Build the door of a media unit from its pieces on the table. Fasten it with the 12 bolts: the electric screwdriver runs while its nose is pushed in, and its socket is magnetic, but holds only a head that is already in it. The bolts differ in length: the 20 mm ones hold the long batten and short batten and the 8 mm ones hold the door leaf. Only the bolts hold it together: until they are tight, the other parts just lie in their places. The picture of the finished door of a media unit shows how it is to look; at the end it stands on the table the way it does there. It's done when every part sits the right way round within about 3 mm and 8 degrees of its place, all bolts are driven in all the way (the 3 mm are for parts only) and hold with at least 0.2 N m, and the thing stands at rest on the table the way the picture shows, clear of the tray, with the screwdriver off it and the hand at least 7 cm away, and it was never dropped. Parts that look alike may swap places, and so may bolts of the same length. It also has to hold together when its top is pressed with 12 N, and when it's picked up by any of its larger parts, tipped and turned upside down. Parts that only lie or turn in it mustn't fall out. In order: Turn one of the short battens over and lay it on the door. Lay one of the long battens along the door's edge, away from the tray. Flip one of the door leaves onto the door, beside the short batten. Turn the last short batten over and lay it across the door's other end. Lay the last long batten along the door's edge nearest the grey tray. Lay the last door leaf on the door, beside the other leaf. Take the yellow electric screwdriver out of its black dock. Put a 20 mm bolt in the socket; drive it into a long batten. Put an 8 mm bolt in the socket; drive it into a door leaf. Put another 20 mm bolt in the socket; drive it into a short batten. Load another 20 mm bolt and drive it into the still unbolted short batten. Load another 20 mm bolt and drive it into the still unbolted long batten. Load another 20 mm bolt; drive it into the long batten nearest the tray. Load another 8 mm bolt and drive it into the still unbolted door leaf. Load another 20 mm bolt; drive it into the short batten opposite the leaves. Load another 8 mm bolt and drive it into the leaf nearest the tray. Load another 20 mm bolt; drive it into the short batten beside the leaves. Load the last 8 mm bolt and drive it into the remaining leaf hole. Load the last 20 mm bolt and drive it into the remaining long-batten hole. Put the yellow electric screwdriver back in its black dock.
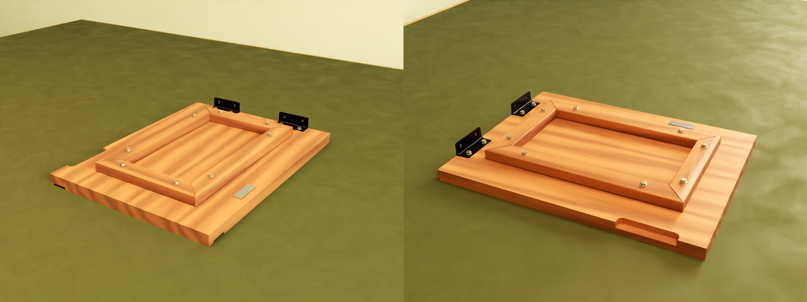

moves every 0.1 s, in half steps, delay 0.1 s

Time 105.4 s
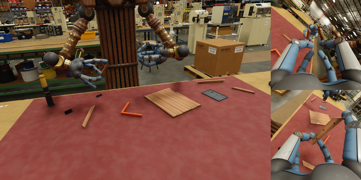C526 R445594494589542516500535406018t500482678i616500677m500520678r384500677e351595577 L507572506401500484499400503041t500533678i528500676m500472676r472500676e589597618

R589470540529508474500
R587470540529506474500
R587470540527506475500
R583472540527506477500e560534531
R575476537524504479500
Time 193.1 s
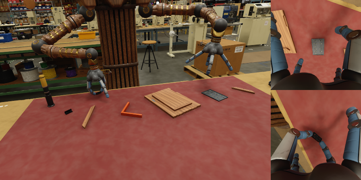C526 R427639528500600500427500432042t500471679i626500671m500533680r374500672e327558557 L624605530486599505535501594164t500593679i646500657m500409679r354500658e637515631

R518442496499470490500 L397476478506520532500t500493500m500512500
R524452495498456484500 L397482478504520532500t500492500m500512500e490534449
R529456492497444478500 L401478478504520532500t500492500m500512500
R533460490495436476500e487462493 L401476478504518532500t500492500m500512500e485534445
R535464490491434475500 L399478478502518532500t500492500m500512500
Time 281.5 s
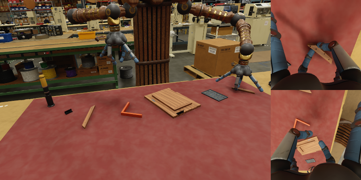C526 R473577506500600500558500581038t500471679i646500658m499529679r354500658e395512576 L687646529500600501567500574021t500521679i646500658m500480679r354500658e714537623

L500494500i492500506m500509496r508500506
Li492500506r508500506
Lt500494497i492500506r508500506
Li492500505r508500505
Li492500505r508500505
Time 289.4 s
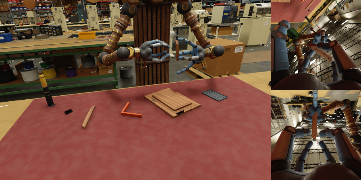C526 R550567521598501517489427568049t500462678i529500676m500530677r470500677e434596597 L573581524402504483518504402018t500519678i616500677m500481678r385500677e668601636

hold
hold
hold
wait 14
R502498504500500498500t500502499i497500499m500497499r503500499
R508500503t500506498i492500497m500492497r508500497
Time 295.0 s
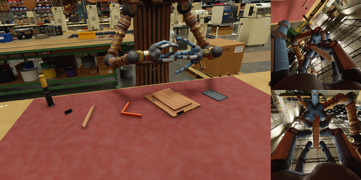C526 R564568523597491521479429567041t500470679i530500679m500530679r469500679e444601595 L571580524402501482518500402018t500518678i616500677m501480679r385500677e666602635

Rt500502500i497500499m500497499r503500500
Rt500502497i494499496m498494496r504501497
R500498504t500506495i490497493m497491493r507502494
hold
Ri492497495m497493496
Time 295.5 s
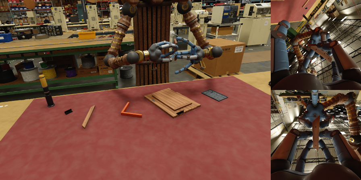C526 R565568523597491521479429567032t500473679i525502678m502525678r475498678e444601595 L571580524402501482518500402018t500518678i616500677m500480679r385500677e666602635

Ri493496496r506504497
hold
Ri493495497m496494498
hold
Ri493494497 Lm500510495
Rm495494497 Lt500495498m500509496
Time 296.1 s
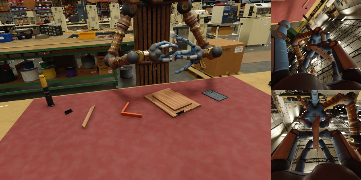C526 R565568523597490521479429567032t500473679i525501678m502525678r475498677e444601595 L571580524402501482518500402018t500518678i616500677m500480679r385500677e666602635

Lt500498499m500504498
Ri493494497r506504498 Lt500501500m500499500
Lm500499500
Rr506505497 Lt500502500m500498500
Rt500507496i493493496m494494497 Lt500502500m500498500
Lt500504500m500496500
Lt500508500i514500493m500492499r485500492
Ri493493497 Li521500488m500493500r483500491
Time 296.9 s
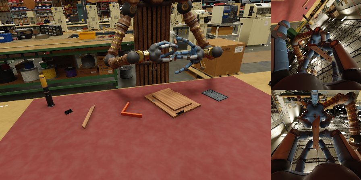C526 R564568523597491521479429567032t500473678i525501678m501525678r474499677e444601595 L571580524402501482518500402025t500522678i616500677m500477679r385500677e666602635

Lt500505501i520500488m500495500r480500488
Rm494494497 Li516500489r484500489
Rr506506497 Li511500492r487500490
Lt500501500i507500494r491500493
hold
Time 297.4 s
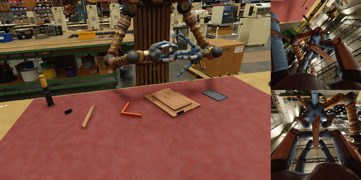C526 R564568523597491521479429567032t500473678i525501678m501525678r474499677e444601595 L571580524402501482518500402039t500529679i643500661m500470679r359500662e666602635

Li503500497r498500498
hold
Rm493493497
Li505500496r496500496
Lr497500497
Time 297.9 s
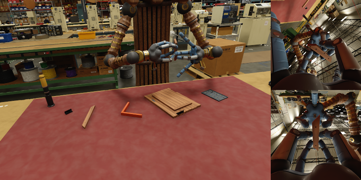C526 R564568523597491521479429567032t500473678i525501678m501525678r474499677e444601595 L571580524402501482518500402040t500530679i643500660m500470679r358500661e666602635

Li502500498
hold
Lr497500497
Lr497500497
Rr506506497
Lr497500497
R498498502 L500498504r497500497
R496498500 L507500505r497500497
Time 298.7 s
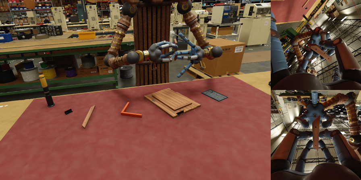C526 R564568523597491521479429567032t500473678i525501678m501525678r474499677e444601595 L571580524402501482518500402040t500530679i646500658m500470679r361500663e666602635

R492500501e492496497 L517500506r497500497
R486500500 L531498508r495500496
R480502498498500502500 L546496511
R475510497495500509500 L564496514r495500496e520490516
R475526497492500519500 L577498517500502498500r495500496
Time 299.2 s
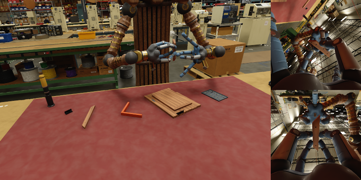C526 R561569523598492521480430568032t500473678i525501678m501525678r474499677e441600595 L579580526402501482518500402040t500530679i646500658m500470679r359500662e668602640

R478544499486500534500e449458474 L583498518501502492500r496500496e544472515
R478560501479498547500 L581496516504502481500
R478574501475496559500e429420444 L574492513506500467500r496500496
R480582500474494566500 L562490511507502455500
R482580502474494566500e447406426 L551488506508502447500e591410467
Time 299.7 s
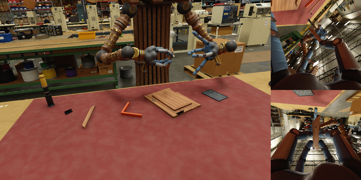C526 R555584522594528520502437578032t500473678i525501678m501525678r474499677e429588589 L599580530403515482518501402040t500530679i646500658m500470679r358500661e681593643

R482576502475494563500 L541490505509500442500
R484574500477492563500 L537488508511500440500
R488576499477490563500 L537488508511500438500e580368444
R488578499477490563500 L537488508511500438500r495500496
R488582501479490563500 L535488510511502438500
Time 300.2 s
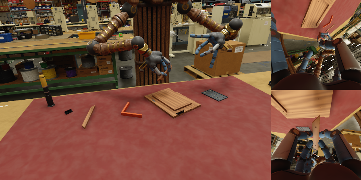C526 R550608521559579514525465590032t500474678i525501678m501525678r474499677e421565568 L612579531425564487518501402040t500530679i646500658m500470679r357500661e704564633

R488582503481490561500 L535490510510502436500r497500497e535358419
R491578505485490556500 L535490508510500434500
R491570505487490546500e572468433 L533488506510500436500
R493558505490494531500 L529490507509502442500
R495542505494496517500 L521494506509502455500
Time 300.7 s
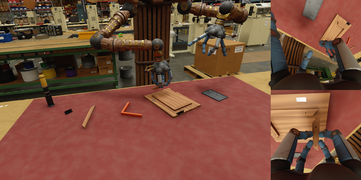C526 R545630521511599503527494596032t500474678i525501678m501525678r474499677e437552546 L624578533474596495518500402040t500530679i646500658m500470679r354500657e712527612

R497528504 L513496505506500469500
R498514504500500502500 L508496503504500479500
hold
hold
hold
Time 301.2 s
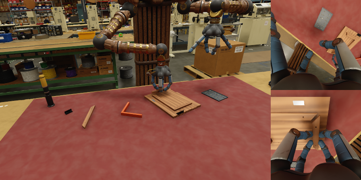C526 R545637521503600501526498597032t500474678i525501678m501525678r474499677e442553543 L629577534500600500518500402040t500530679i646500658m500470679r354500657e709513600

hold
hold
hold
hold
hold
hold
hold
hold
hold
hold
hold
hold
hold
hold
Rr507506497
hold
Rt500507497
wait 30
Ri494493497
R500502500
R500508500
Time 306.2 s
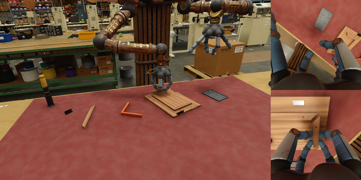C526 R545637521503600501526498597032t500474678i525501678m501525678r474499677e442553544 L629577534500600500517500402040t500530679i646500658m500470679r354500657e709513600

R498512498
R498514498
R498514498
R500512498
R500508498
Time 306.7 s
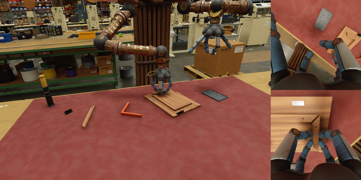C526 R545641520503600501526498597032t500474678i525501678m501525678r474499677e442554544 L629577534500600500517500402040t500530679i646500658m500470679r354500657e709513600

hold
hold
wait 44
R500500500
R500502500
hold
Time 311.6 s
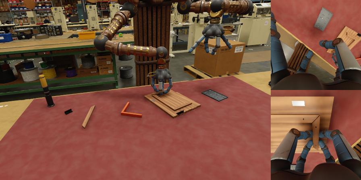C526 R545642520503600501526498597032t500474678i525501678m501525678r474499677e443555544 L629577534500600500517500402040t500530679i646500658m500470679r354500657e709513600

R498500500
R498500500500498500500
R500500500
R500500500
R498502502t500502500i492501497m502493497r507499497
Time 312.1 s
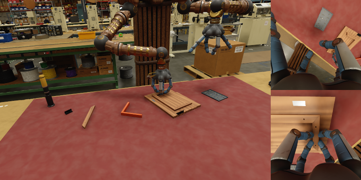C526 R545643519503600501525498597026t500478676i524499677m498523678r475500677e443555544 L629577534500600500517500402040t500530679i646500658m500470679r354500657e709513600

R497506504t500501500
R498508504502500500500r507500497
Ri496498498m499496498
Rm497497498r506503497 L498498502
Ri497496499
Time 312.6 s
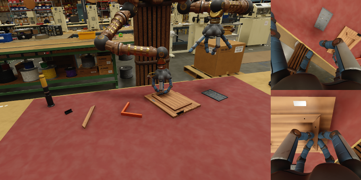C526 R545642519503600501525498597022t500479675i520501676m501520676r476498677e443555544 L629577534500600500517500402040t500530679i646500658m500470679r354500657e709513600

Ri497495499m496498499
hold
Ri497494499m495498499r506504498
Ri498496499m497498499r505503498
Ri499499499m499499499r502501499
Rt500499500i501500500m500501500r499500500
Rt500498500r498500500
Rt500497500i502499500m500502500r497500500
